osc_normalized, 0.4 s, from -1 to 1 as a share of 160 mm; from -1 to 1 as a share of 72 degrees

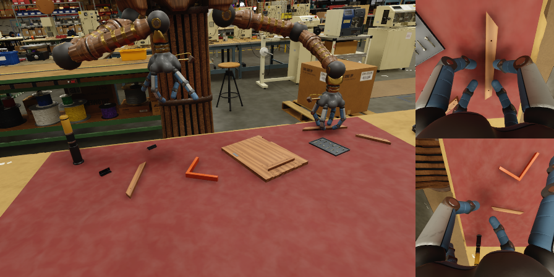R 556 -110 282, 0 0 -100, 70 -71 0, 39, tips 0 -29 178, 146 0 157, 0 29 178, -146 0 158. L 495 685 32, 0 0 -100, -80 -61 0, 58, tips 0 39 179, 39 0 179, 0 -39 179, -39 0 179. Base. Camera 1596 -105 589, -89 13 -44, 17 98 -5

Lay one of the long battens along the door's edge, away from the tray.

[0.000, 0.000, 0.000, 0.000, 0.000, 0.000, 0.60, 0.000, 0.000, 0.000, 0.000, 0.000, 0.000, 0.000, 0.000, 0.000, 0.000, 0.000, 0.000, -0.035, 0.001, -0.047, 0.000, 0.000, 0.000, 0.41, 0.000, 0.000, 0.000, 0.000, 0.000, 0.000, 0.000, 0.000, 0.000, 0.000, 0.000, 0.000, 0.000, 0.000, 0.000]
